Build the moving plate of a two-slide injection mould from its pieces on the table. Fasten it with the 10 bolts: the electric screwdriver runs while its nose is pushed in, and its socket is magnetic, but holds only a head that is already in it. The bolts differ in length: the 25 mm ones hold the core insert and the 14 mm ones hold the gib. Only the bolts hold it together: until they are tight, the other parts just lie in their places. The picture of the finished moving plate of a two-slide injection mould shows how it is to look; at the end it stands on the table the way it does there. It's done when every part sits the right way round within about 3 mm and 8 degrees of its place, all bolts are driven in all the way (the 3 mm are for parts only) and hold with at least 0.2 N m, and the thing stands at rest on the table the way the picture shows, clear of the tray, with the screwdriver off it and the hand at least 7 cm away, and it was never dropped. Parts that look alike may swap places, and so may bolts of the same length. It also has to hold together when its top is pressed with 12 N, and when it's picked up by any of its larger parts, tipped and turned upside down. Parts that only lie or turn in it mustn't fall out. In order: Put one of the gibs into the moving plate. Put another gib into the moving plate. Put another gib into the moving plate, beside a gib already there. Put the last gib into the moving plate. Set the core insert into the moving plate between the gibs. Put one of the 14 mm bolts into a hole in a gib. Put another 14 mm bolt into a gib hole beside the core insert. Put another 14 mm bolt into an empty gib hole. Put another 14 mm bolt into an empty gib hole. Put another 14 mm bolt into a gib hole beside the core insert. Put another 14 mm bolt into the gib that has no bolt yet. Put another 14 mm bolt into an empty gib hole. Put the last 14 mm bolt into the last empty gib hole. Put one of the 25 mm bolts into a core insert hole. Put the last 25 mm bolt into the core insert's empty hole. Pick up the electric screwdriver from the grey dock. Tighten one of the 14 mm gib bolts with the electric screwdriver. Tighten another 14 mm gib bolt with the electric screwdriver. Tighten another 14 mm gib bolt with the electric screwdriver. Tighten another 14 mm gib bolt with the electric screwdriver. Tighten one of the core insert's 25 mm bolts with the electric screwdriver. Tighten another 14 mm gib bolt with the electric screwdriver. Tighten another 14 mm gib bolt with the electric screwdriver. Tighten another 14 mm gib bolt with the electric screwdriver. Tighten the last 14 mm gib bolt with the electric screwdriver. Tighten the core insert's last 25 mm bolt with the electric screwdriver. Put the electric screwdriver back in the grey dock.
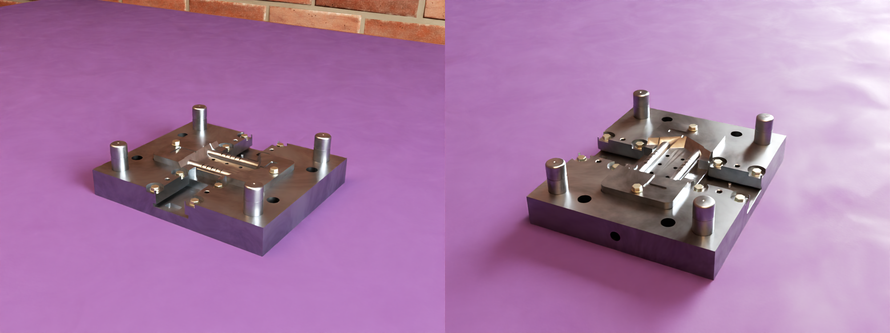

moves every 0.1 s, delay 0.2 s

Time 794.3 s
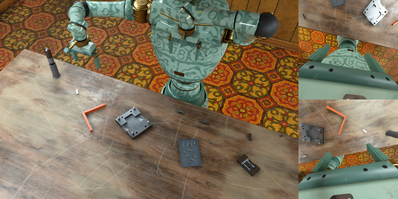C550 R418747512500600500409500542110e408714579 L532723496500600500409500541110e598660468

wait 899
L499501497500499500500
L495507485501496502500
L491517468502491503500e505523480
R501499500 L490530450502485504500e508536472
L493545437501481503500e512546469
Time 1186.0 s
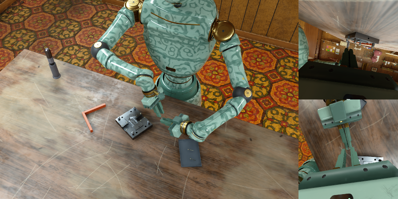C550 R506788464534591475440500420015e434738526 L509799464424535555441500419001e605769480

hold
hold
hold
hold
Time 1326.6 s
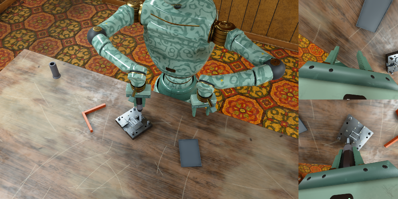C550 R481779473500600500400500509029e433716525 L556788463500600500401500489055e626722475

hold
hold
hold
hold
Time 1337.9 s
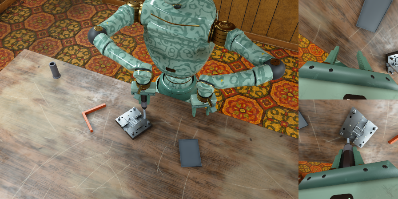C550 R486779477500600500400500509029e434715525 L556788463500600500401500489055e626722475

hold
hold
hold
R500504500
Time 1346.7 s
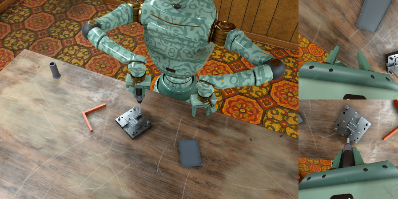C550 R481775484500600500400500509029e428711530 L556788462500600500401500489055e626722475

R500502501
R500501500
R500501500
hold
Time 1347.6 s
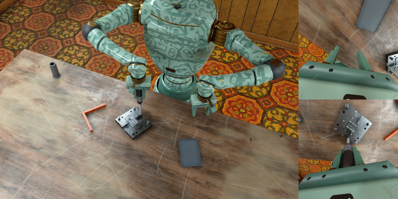C550 R481777484500600500400500509029e427713530 L556788463500600500401500489055e626722475

R500504501
R500504501
R500505501
hold
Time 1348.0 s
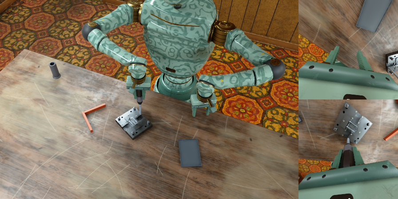C550 R481778484500600500400500509029e427713530 L556788463500600500401500489055e626722475

R500504501
hold
hold
hold
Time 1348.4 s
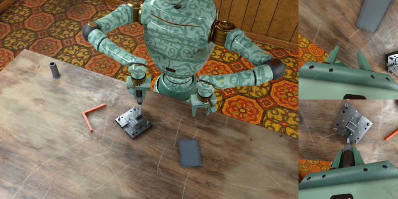C550 R481779484500600500400500509029e427714530 L556788463500600500401500489055e626722475

hold
hold
hold
R500504500
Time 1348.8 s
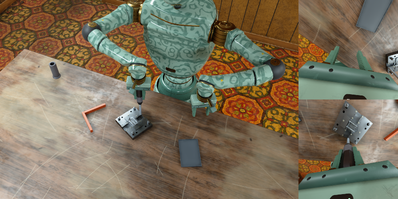C550 R481779484500600500400500509029e427714530 L556788463500600500401500489055e626722475

hold
hold
hold
hold
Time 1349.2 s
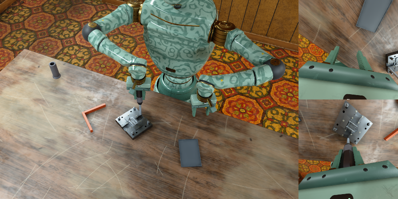C550 R481779484500600500400500509029e427714530 L556788463500600500401500489055e626722475

hold
hold
R500503501
hold
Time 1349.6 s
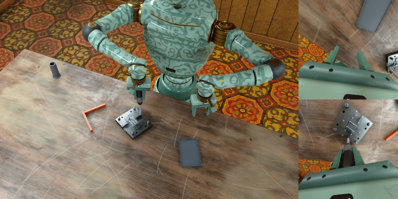C550 R481779484500600500400500509029e427714530 L556788463500600500401500489055e626722475

R500504501
hold
hold
hold
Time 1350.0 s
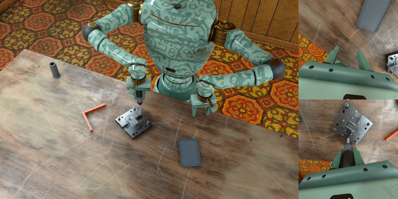C550 R481779484500600500400500509029e427714530 L556788463500600500401500489055e626722475

hold
hold
hold
R500504501
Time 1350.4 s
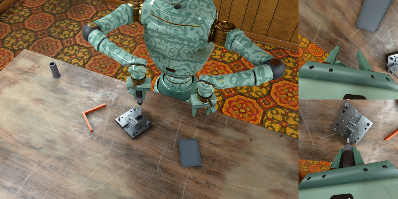C550 R481779484500600500400500509029e427714530 L556788463500600500401500489055e626722475

hold
hold
hold
hold
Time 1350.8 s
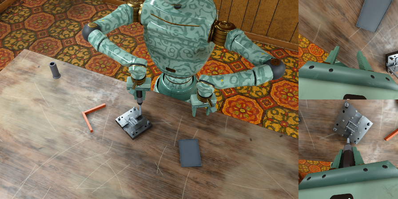C550 R481779484500600500400500509029e427714530 L556788463500600500401500489055e626722475

hold
hold
R500504500
hold
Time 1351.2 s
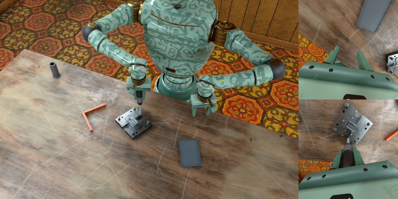C550 R481779484500600500400500509029e427714530 L556788463500600500401500489055e626722475

hold
hold
hold
hold
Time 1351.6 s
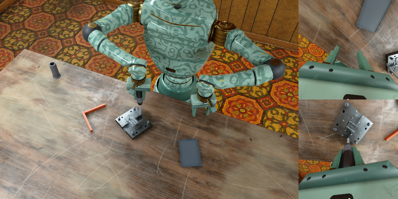C550 R481780484500600500400500509029e427714530 L556788463500600500401500489055e626722475

R500504501
hold
hold
hold
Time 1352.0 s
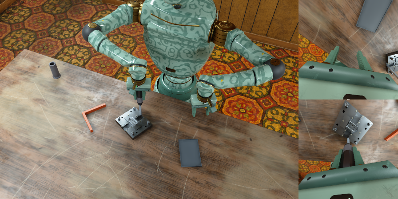C550 R481780484500600500400500509029e427714530 L556788463500600500401500489055e626722475

hold
hold
hold
R500504501
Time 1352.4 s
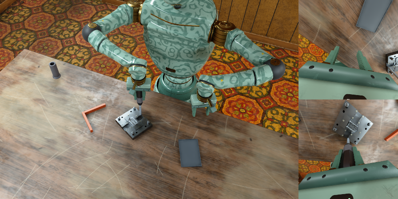C550 R481780484500600500400500508029e427714530 L556788463500600500401500489055e626722475

hold
hold
hold
hold
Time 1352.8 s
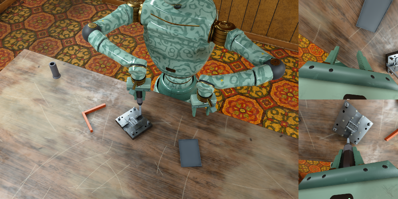C550 R481780484500600500400500509029e427715530 L556788463500600500401500489055e626722475

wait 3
R500502501
R500500501
R500494500
R499489499
R494485495
R489484491
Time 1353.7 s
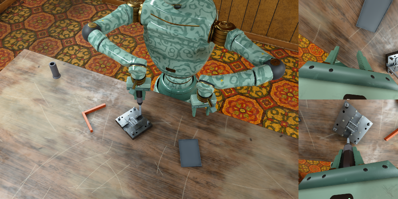C550 R481779484500600500400500509029e427714530 L556788462500600500401500489055e626722475

R487489488
R488495489
R493498494
R497499498
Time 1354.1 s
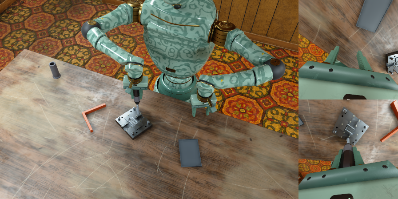C550 R477774481500600500400500509029e427711531 L556788462500600500401500489055e626722475

hold
hold
hold
hold
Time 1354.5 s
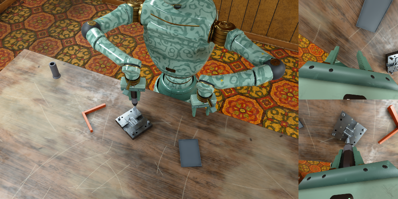C550 R475774479500600500400500509029e427712531 L556788462500600500401500489055e626722475

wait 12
R501499501
R501501502
R501502503
R500503504
R500503503
R500504502
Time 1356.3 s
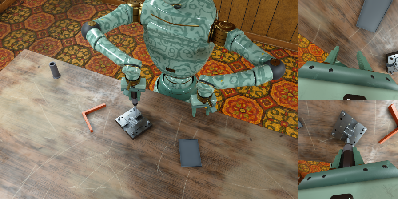C550 R475775480500600500400500509029e426713531 L556788462500600500401500489055e626722475

R500503501
R501502501
R501501501
R501501501
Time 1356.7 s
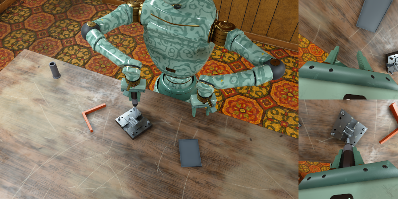C550 R475777480500600500400500509029e426714531 L556788462500600500401500489055e626722475

R500501500
R500502500
hold
R500503501
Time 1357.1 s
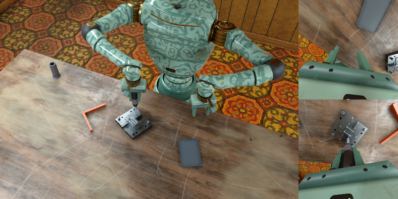C550 R475777480500600500400500509029e426714531 L556788463500600500401500489055e626722475

R500504501
R500505500
hold
R500504500
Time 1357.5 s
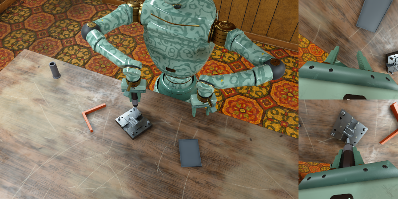C550 R475778480500600500400500509029e426714531 L556788463500600500401500489055e626722475

hold
hold
R500503501
hold
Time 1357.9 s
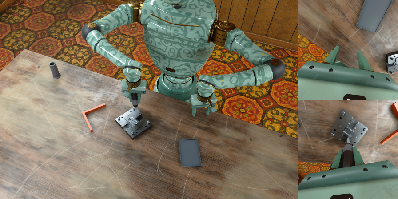C550 R475778480500600500400500509029e426715530 L556788463500600500401500489055e626722475

hold
R500503500
hold
hold
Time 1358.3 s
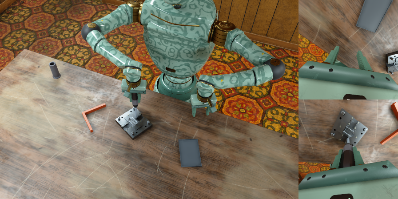C550 R475779480500600500400500509029e426715531 L556788463500600500401500489055e626722475

R500504501
hold
hold
hold
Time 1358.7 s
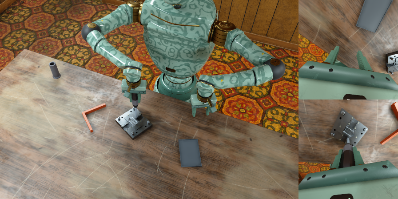C550 R475779480499600500400499509029e426715530 L556788463500600500401500489055e626722475

hold
hold
hold
R500503500
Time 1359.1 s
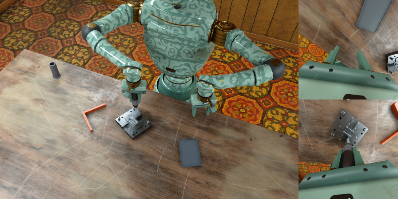C550 R475779480500600500400500509029e426715530 L556788463500600500401500489055e626722475

hold
hold
R500504500
hold
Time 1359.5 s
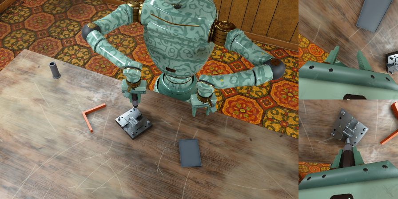C550 R475779480500600500400500509029e426715530 L556788463500600500401500489055e626722475

hold
hold
hold
hold
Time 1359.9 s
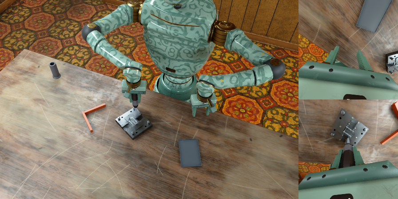C550 R475779480500600500400499509029e427715530 L556788463500600500401500489055e626722475

hold
hold
R500504501
hold
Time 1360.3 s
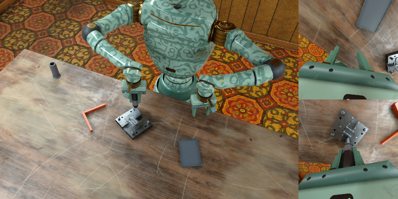C550 R475779480500600500400499509029e427715530 L556788463500600500401500489055e626722475

hold
hold
hold
hold
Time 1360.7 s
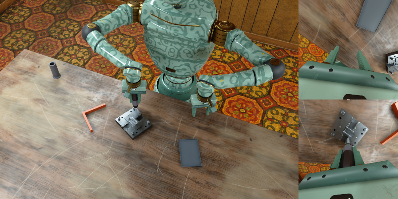C550 R475780480499600500400499509029e426715530 L556788463500600500401500489055e626722475

R500504500
hold
hold
hold
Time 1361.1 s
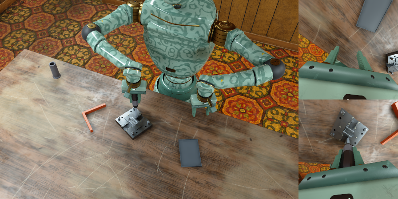C550 R475780480499600500400499509029e427715530 L556788463500600500401500489055e626722475

hold
hold
hold
hold
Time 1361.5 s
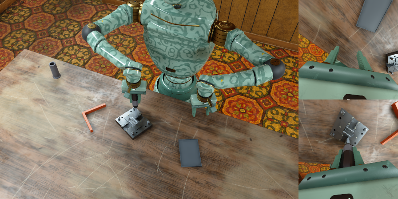C550 R475780480499600500400499509029e426715530 L556788463500600500401500489055e626722475

hold
R500504501
hold
hold
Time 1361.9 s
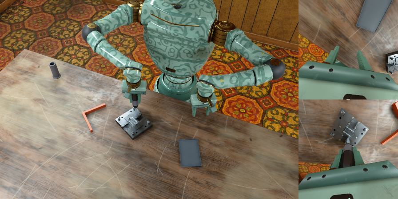C550 R475780480499600500400499509029e426715530 L556788463500600500401500489055e626722475

hold
hold
hold
hold
